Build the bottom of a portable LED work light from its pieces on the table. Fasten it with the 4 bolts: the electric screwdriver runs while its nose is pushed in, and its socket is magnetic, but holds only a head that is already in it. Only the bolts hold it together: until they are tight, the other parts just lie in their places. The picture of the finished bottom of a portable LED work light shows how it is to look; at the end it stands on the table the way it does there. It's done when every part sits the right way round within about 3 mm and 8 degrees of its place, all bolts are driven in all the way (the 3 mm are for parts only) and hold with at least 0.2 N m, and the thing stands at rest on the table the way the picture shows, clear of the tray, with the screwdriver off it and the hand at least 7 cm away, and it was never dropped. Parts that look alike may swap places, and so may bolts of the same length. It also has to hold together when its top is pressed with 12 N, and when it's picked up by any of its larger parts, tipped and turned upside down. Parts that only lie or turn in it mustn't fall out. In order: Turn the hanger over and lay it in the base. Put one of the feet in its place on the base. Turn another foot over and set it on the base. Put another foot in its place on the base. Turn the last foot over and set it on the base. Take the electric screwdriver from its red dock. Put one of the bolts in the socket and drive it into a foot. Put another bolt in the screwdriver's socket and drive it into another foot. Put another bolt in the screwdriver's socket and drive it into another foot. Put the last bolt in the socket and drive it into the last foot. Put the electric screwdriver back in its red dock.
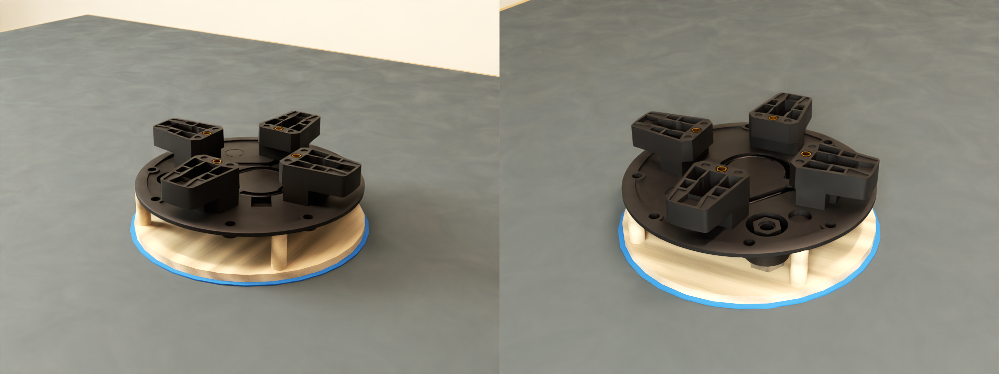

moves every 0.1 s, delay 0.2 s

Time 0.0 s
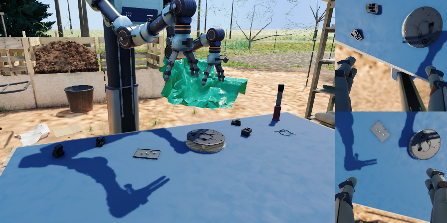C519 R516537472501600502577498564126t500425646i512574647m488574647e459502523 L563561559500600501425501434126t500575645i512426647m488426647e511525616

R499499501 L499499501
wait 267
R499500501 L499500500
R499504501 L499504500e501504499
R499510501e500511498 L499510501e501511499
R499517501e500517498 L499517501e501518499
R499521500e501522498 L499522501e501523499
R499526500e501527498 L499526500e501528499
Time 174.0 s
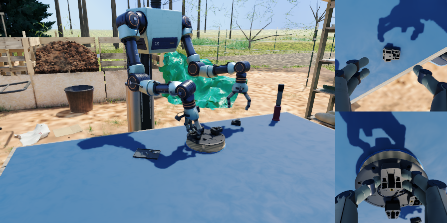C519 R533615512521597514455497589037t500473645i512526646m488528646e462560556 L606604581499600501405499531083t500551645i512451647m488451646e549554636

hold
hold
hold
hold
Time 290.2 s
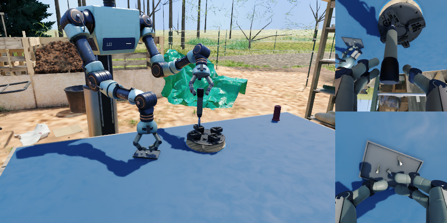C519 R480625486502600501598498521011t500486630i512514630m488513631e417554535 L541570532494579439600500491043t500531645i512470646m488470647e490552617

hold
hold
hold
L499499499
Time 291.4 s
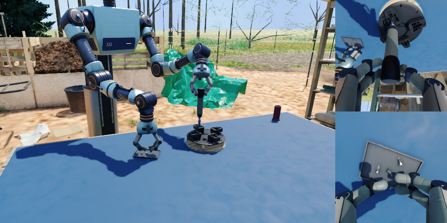C519 R480625486502600501598498521011t500486630i512514630m488513631e417554535 L541570531494580440600501491029t500523646i512476647m488479647e490551615

Lt500479491i500518494
Lt500478491i500520494m500517494
Lt500478491
Li500521493
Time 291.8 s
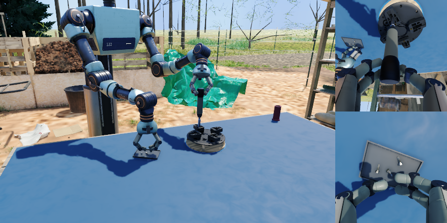C519 R480625486502600501598498521011t500486630i512514630m488513631e417554535 L541570531494580441600501491026t500521644i512477646m488480646e490551615

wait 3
Lt500481492i500517494m500514495
Lt500492497i500507498m500506498
Lt500501500i500499500m500499500
Lt500502500i500498500m500498500
Lt500503500i500497500m500497500
Lt500503500i500496500m500496500
Lt500506500i500494500m500493500
Li500497500
hold
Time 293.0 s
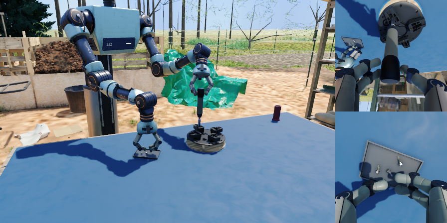C519 R480625486502600501598498521011t500486630i512514630m488513631e417554535 L541570531494580440600500491034t500526645i512473646m488476646e490551615

Lm500498500
hold
Lt500501500
Lm500499500
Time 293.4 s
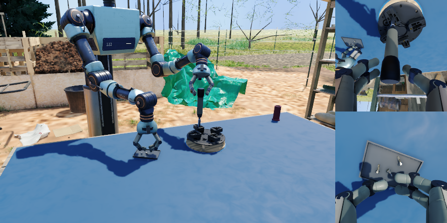C519 R480625486502600501598498521011t500486630i512514630m488513631e417554535 L541570531494580440600501491042t500530645i512470646m488471646e490551615

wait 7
L499499502499500499500
L499499504t500496500i500504500m500504500
Lt500489500i500511500m500511500
Li500511500m500511500
Lt500498500i500500501m500500501
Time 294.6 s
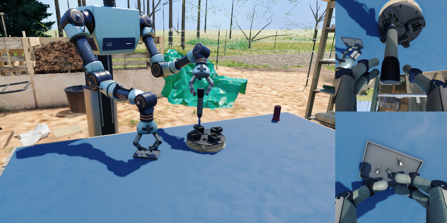C519 R480625486502600501598498521011t500486630i512514630m488513631e417554535 L541570531495580440600500491042t500530645i512471646m488471646e490552616

Lt500494498i500504499m500504499
L499499501t500484494i500511496m500512496
Lt500477490i500519493m500519493
Lt500479491
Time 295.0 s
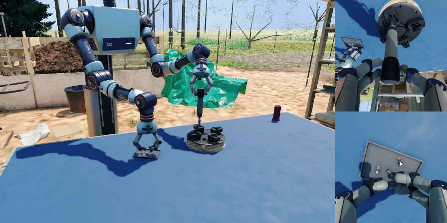C519 R480625486502600501598498521011t500486630i512514630m488513631e417554535 L541570532495580440600500491031t500524645i512476647m488476647e490552616

Lt500478491i500519493m500519493
hold
hold
hold
hold
hold
hold
Lm500519493
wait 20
Lm500520493
hold
hold
Li500518494
hold
hold
hold
hold
hold
hold
hold
hold
hold
hold
hold
hold
hold
hold
hold
hold
hold
Lt500479492
hold
hold
hold
Lt500478491
hold
